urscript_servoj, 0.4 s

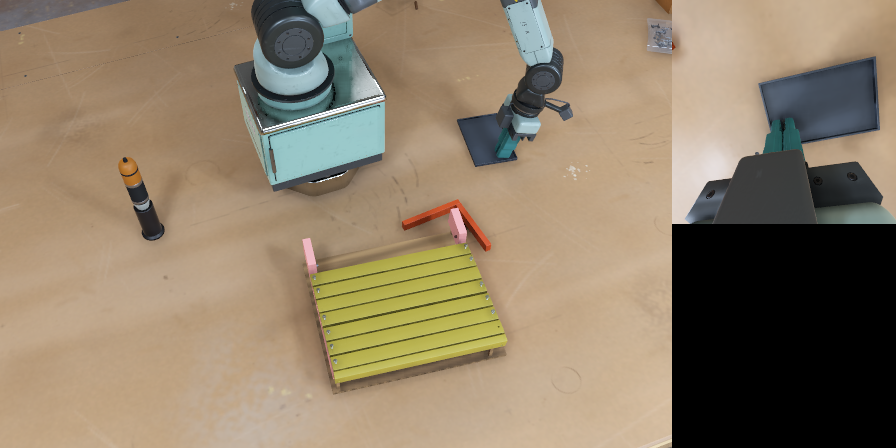R joints -85 63 -16 96 23 38 157, 133 392 18, -5 -24 -97, -98 20 0, 6. Camera 1105 -281 1219, -60 17 -78, 33 94 -5
servoj([-1.4871, 1.1033, -0.2876, 1.6795, 0.3977, 0.6718, 2.7379])
rq_move(239)

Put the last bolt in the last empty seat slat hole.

servoj([-1.5169, 1.0926, -0.3250, 1.6911, 0.4403, 0.6869, 2.6972])
rq_move(244)
